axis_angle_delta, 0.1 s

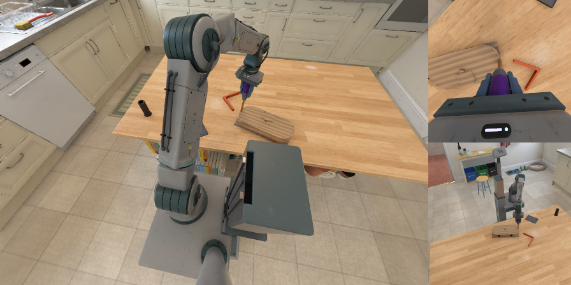R -119 -536 184, 1 -1 -100, 87 -50 1, 34. Base. Head -80 58. Camera -64 82 668, 9 -52 -85, -99 -17 0

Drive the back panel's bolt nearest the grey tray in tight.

position: -1.2 0.0 -0.1; rotation: 0.08 -0.99 -0.11 5.3; gripper: 2.4
base: 0.0 0.0 0.0
head: 0.1 0.0
